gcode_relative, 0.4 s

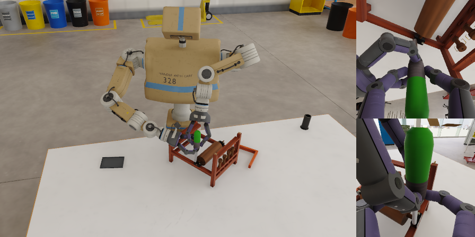R 495 97 179, 19 95 -25, 98 -19 0, 23, tips 0 -20 129, 0 20 129. L 490 87 201, 41 -9 -91, 20 98 -1, 23, tips 0 21 145, 0 -19 145. Base. Camera 1480 51 1006, -83 -4 -56, -5 100 1

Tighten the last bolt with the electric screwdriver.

T1 G91 G1 X0.0 Y0.0 Z0.0 A0.0 B0.0 C0.0 S8.2
T2 G91 G1 X1.0 Y-0.1 Z-0.4 A0.0 B0.0 C0.0 S8.4
